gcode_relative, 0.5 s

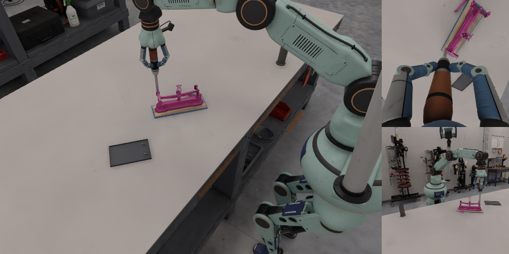R 646 135 221, 3 -2 -100, -78 62 -3, 22, tips 0 -25 144, 15 7 142, -14 8 142. Base. Camera -11 782 836, 41 -55 -73, -80 -60 -1

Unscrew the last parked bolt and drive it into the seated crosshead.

G91 G1 X-0.6 Y0.6 Z9.7 A0.0 B0.0 C0.0 S7.4
M100 (thumb) 0.0 0.9 0.0
M100 (index) -1.3 0.5 -0.1
M100 (middle) 0.0 -0.3 0.1
